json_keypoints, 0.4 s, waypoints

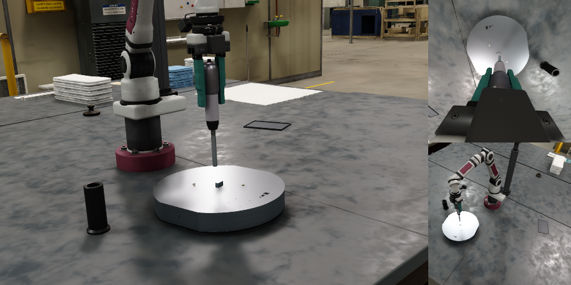R 394 -77 244, 0 1 -100, -17 -98 -1, 35. Camera 1169 -741 435, -73 63 -27, 66 75 -5
{"arm": {"points": [394.8, -78.0, 363.8, 399.2, -50.1, 243.9, 389.7, -104.3, 243.6]}}

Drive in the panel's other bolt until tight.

{"arm": {"points": [365.4, -108.6, 350.4, 367.8, -86.4, 230.4, 360.0, -130.9, 230.5]}}
